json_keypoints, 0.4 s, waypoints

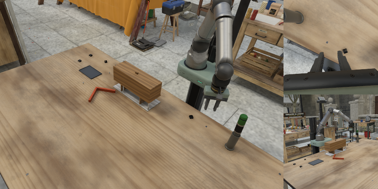R 433 337 906, 0 0 -100, 58 -81 0, 35. Base. Camera 1250 598 1620, -57 -51 -65, -70 71 6
{"arm": {"points": [433.7, 337.7, 1026.4, 417.5, 359.4, 906.4, 449.4, 314.8, 906.5]}, "base": [0.0, 0.0, 0.000]}

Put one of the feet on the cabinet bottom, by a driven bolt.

{"arm": {"points": [426.1, 250.5, 923.1, 404.0, 266.2, 803.1, 448.1, 233.7, 803.2]}, "base": [0.0, -0.2, 0.000]}
